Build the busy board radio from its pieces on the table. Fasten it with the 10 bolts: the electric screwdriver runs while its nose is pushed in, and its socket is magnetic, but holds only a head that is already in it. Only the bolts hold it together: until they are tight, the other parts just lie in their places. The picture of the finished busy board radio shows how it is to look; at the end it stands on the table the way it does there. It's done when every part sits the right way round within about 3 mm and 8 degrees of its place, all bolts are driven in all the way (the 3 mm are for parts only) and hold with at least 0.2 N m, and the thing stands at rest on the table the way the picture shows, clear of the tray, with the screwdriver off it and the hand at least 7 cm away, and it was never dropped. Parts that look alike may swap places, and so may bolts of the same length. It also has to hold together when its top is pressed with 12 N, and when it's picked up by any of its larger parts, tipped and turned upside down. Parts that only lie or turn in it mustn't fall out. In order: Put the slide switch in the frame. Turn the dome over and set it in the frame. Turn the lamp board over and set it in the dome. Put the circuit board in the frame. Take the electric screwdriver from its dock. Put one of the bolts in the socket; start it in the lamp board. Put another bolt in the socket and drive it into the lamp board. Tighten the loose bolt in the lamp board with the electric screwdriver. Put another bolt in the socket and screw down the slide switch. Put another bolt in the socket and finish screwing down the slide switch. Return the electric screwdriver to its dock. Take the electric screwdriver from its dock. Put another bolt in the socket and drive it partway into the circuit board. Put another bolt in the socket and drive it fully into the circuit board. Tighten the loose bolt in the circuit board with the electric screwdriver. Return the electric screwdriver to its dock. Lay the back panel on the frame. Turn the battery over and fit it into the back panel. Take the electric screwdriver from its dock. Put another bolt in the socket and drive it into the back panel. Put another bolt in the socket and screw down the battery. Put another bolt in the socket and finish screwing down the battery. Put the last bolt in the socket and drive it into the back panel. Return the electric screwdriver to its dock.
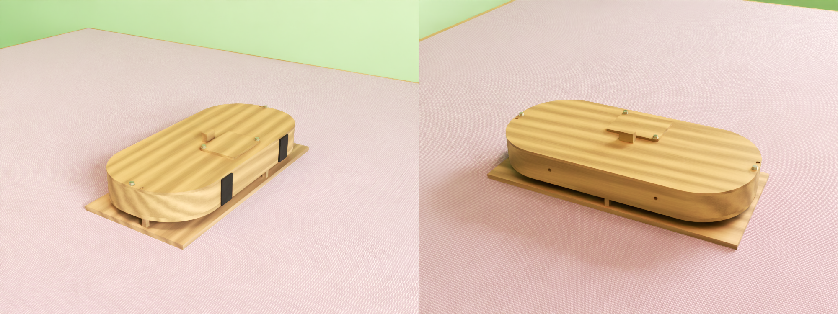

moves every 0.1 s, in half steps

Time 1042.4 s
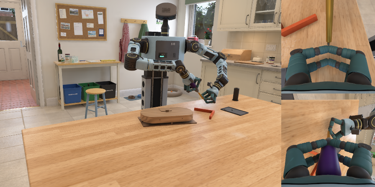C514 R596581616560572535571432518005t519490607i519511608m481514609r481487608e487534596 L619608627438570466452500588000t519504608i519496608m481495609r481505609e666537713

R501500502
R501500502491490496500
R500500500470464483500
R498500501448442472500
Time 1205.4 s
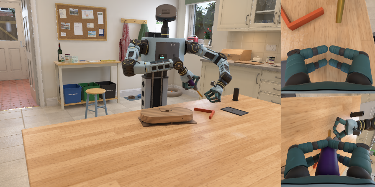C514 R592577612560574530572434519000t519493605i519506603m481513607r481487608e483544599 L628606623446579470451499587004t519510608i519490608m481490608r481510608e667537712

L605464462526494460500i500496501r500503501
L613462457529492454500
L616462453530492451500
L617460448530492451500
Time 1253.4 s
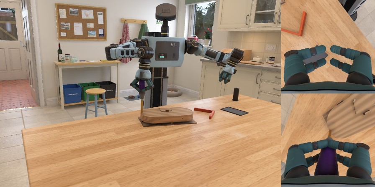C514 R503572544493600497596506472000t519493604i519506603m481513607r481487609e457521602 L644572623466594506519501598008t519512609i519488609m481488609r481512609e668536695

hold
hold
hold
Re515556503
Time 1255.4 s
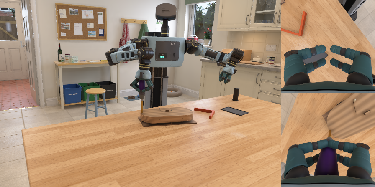C514 R503572544493600497596506471000t519494604i519506603m481513607r481487609e458528603 L644572623466594506519501598008t519512609i519488609m481488609r481512609e668536695

R498508501
hold
R498506501
hold
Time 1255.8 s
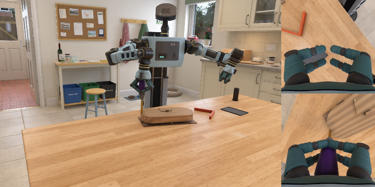C514 R503573544493600497596506471000t519494604i519506603m481513607r481487609e458528603 L644572623466594506519501598008t519512609i519488609m481488609r481512609e668536695

hold
R499506503
hold
hold
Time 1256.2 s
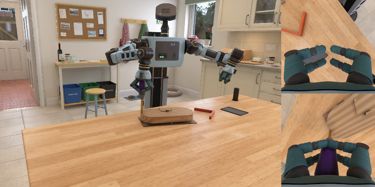C514 R503573544493600497596506472000t519493604i519506603m481513607r481487608e458528603 L644572623466594506519501598008t519512609i519488609m481488609r481512609e668536695

hold
hold
Re518542504
R499504503
R499502503
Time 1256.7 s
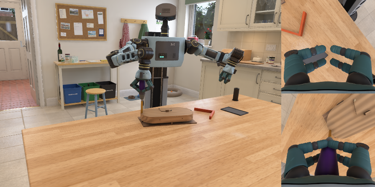C514 R503572544493600497596505472000t519493604i519506603m481513607r481487608e460532603 L644572623466594506519501598008t519512609i519488609m481488609r481512609e668536695

R491498505497500495500
R475502509494500481500
R459506516490500466500
R448510518487500457500
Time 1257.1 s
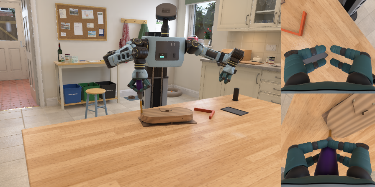C514 R499573545505600492596493472000t519493604i519506603m481513607r481487608e454533607 L644572623465594506519501598008t519512609i519488609m481488609r481512609e668536695

R446512519487500452500
R448516518487500452500
R452520518487500452500
R455522518487500452500
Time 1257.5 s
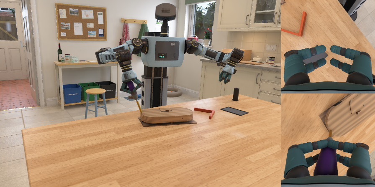C514 R492575548529595485591468473000t519493604i519506603m481513607r481487608e438529621 L644572623466594506519501598008t519512609i519488609m481488609r481512609e668536695

R462518514488500458500
R474508510492500474500
R484498504
R492488502
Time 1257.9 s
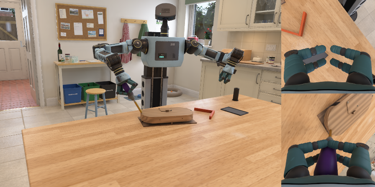C514 R488577549546587480583450476000t519493605i519506603m481513607r481487609e432522629 L644572623466594506519501598008t519512609i519488609m481488609r481512609e668536695

R492486502
hold
hold
hold
hold
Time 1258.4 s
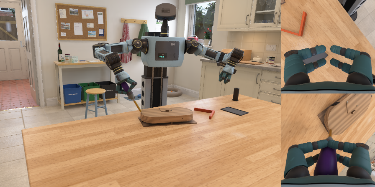C514 R487576549546587480583450476000t519493605i519506603m481513607r481487609e431521629 L644572623466594506519501598008t519512609i519488609m481488609r481512609e668536695

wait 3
R500496504
R502492503499500503500
R506488503502500508500
R514480501504500516500
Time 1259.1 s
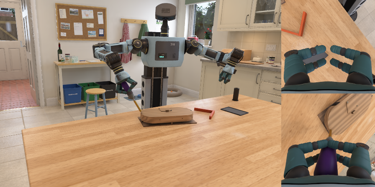C514 R487575549544587481584452475000t519493605i519506603m481513607r481487609e432521629 L644572623466594506519501598008t519512609i519488609m481488609r481512609e668536695

R524474498507500524500
R535470492510500534500
R546468488513500543500
R556466485514500549500
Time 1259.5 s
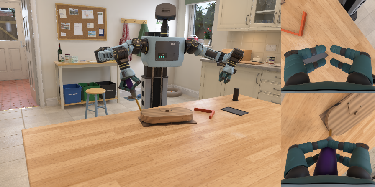C514 R491571548529595486591468473000t519493605i519506603m481512607r481487609e438529621 L644572623466594506519501598008t519512609i519488609m481488609r481512609e668536695

R562464484514500549500
R557456484512500546500
R548446484511500540500
R535440489508500530500e571468442
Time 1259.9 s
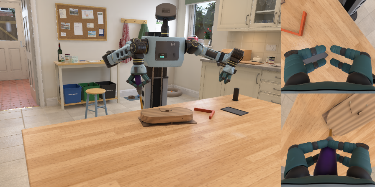C514 R500565545502600494596496472000t519493604i519506603m481512607r481487609e455532606 L644572623466594506519501598008t519512609i519488609m481488609r481512609e668536695

R522440494505500520500
R511448499e523460476
R504460503500500504500
R499476503
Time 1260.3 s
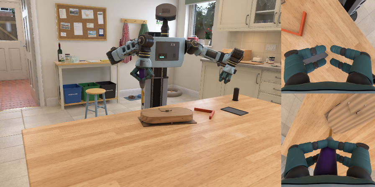C514 R503556544493600496596506472000t519493604i519506603m481512607r481487609e461526601 L644572623466594506519501598008t519512609i519488609m481488609r481512609e669536695

hold
hold
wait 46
R499496503
R499492503e501490497
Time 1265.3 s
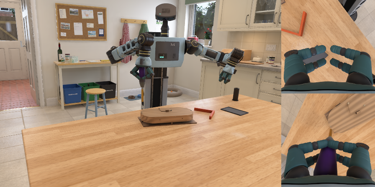C514 R503555544493600496596506472000t519493604i519506603m481512607r481487609e461525601 L644572623466594506519501598008t519512609i519488609m481488609r481512609e669536695

R501488502
R501482502e501482497
R501480502
R499478503e499480498
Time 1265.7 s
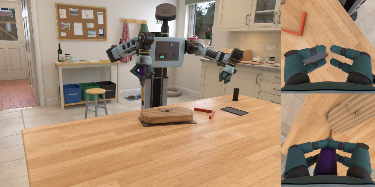C514 R503553544493600496596506472000t519493604i519506603m481512607r481487609e461523600 L644572623466594506519501598008t519512609i519488609m481488609r481512609e668536695

R497482504
hold
hold
hold
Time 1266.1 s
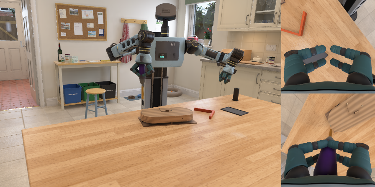C514 R503551544493600496596506472000t519493604i519506603m481512607r481487609e460521600 L644572623466594506519501598008t519512609i519488609m481488609r481512609e668536695

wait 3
B500501502
B500503511
B500507525
L502500503 B500511541
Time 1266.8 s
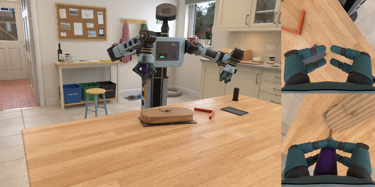C514 R508551543494600496597505475000t519493604i519506603m481512607r481487609e464521598 L647571627466594505516500599008t519512609i519488609m481488609r481512609e670536699

B500515554
B499518565
B499520572
B499521576
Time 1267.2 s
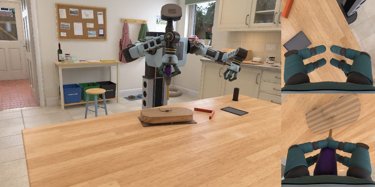C514 R543551542494600495600506492000t519493604i519506603m481512607r481487609e489521589 L665572649465594499498501600008t519512609i519488609m481488609r481512609e674536724

B499521576
B499520573
B500518566
B500515556
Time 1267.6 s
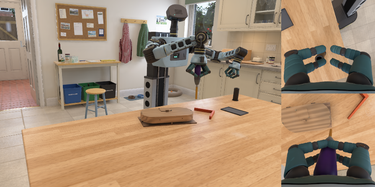C514 R583551549495600494599506513000t519493604i519506603m481512607r481487609e520521583 L680572679466594491477501597008t519512609i519488609m481488609r481512609e672536754

B500512543
B500508529
B500504514
B501502510
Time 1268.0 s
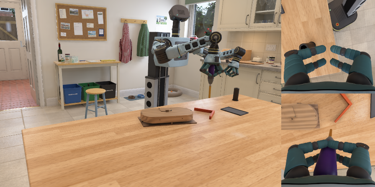C514 R600551555495600493597506522000t519493604i519506603m481512607r481487609e535521583 L684572693467594488468501595008t519512609i519488609m481488609r481512609e670536767

B502505519
B505509535
B507513550
B508516562
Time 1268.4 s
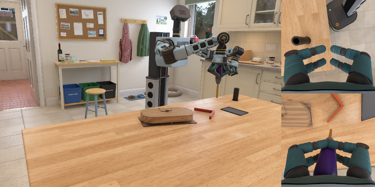C514 R616551560497600493595505531000t519493604i519506603m481512607r481487609e549521582 L687571705469594486460501592008t519512609i519488609m481488609r481512609e668536778

B509518570
R497494504 B509519574
B509519575
B509519573
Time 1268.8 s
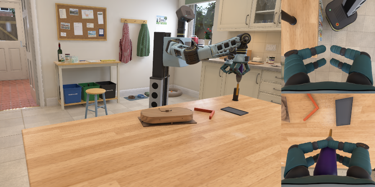C514 R653551578498600493587506550000t519493604i519506603m481512607r481487609e583521586 L693572735472594479442501581008t519512609i519488609m481488609r481512609e658536802

B509517566
B507515556
B505511543
B504507528
